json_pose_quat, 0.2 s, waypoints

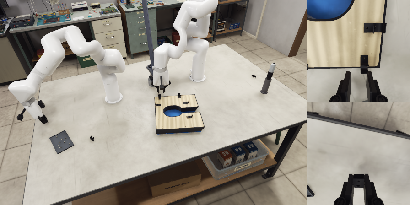R 162 -782 54, -2 15 -99, -98 -20 -1, 16. L 223 -27 107, -1 -1 -100, -29 -96 1, 26. Camera 1276 -384 923, -74 21 -64, 32 95 -6
{"right": {"position": [0.162, -0.782, 0.054], "rotation": [0.051, -0.773, 0.631, 0.054], "gripper": 0.016}, "left": {"position": [0.223, -0.027, 0.107], "rotation": [0.006, 0.989, -0.149, -0.002], "gripper": 0.026}}

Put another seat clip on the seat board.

{"right": {"position": [0.159, -0.774, 0.058], "rotation": [-0.053, -0.890, 0.436, -0.120], "gripper": 0.009}, "left": {"position": [0.235, 0.057, 0.151], "rotation": [-0.001, 0.982, -0.185, -0.041], "gripper": 0.041}}
